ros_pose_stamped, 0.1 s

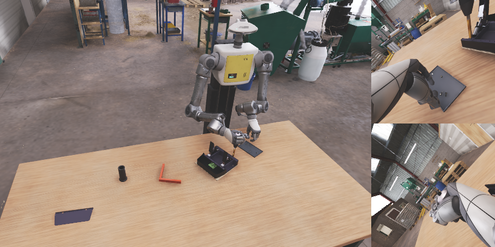R 692 -172 979, 34 94 1, 94 -34 2, 0, tips 22 61 116, 21 38 76, 5 37 76, -10 33 70. L 538 -47 815, 1 -8 -100, -99 -13 0, 7, tips 17 -34 122, 19 -67 123, 7 -47 80, -11 -43 71. Base. Camera 1684 -879 1892, -78 24 -58, 27 96 4
right_pose: {position: {x: 0.6917, y: -0.1715, z: 0.9788}, orientation: {x: -0.573, y: -0.411, z: -0.584, w: 0.403}}
right_gripper: {position: 0.0000}
right_thumb: {thumb_x: 0.0220, thumb_y: 0.0614, thumb_z: 0.1163}
right_index: {index_x: 0.0213, index_y: 0.0384, index_z: 0.0764}
right_middle: {middle_x: 0.0055, middle_y: 0.0371, middle_z: 0.0758}
right_ring: {ring_x: -0.0103, ring_y: 0.0334, ring_z: 0.0696}
left_pose: {position: {x: 0.5383, y: -0.0473, z: 0.8146}, orientation: {x: 0.752, y: -0.657, z: 0.032, w: 0.027}}
left_gripper: {position: 0.0069}
left_thumb: {thumb_x: 0.0170, thumb_y: -0.0342, thumb_z: 0.1222}
left_index: {index_x: 0.0186, index_y: -0.0675, index_z: 0.1234}
left_middle: {middle_x: 0.0068, middle_y: -0.0472, middle_z: 0.0798}
left_ring: {ring_x: -0.0106, ring_y: -0.0433, ring_z: 0.0713}
base: {forward: 0.0000, left: 0.0000, turn_left: 0.000}

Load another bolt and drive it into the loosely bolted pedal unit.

right_pose: {position: {x: 0.6931, y: -0.1716, z: 0.9806}, orientation: {x: -0.572, y: -0.410, z: -0.584, w: 0.403}}
right_thumb: {thumb_x: 0.0232, thumb_y: 0.0687, thumb_z: 0.1119}
right_index: {index_x: 0.0221, index_y: 0.0464, index_z: 0.0604}
right_middle: {middle_x: 0.0055, middle_y: 0.0461, middle_z: 0.0628}
right_ring: {ring_x: -0.0103, ring_y: 0.0444, ring_z: 0.0586}
left_pose: {position: {x: 0.5383, y: -0.0474, z: 0.8145}, orientation: {x: 0.752, y: -0.657, z: 0.032, w: 0.027}}
left_gripper: {position: 0.0067}
left_thumb: {thumb_x: 0.0169, thumb_y: -0.0348, thumb_z: 0.1222}
left_index: {index_x: 0.0186, index_y: -0.0673, index_z: 0.1233}
left_middle: {middle_x: 0.0067, middle_y: -0.0465, middle_z: 0.0804}
left_ring: {ring_x: -0.0106, ring_y: -0.0433, ring_z: 0.0714}
base: {forward: 0.0000, left: 0.0001, turn_left: 0.000}
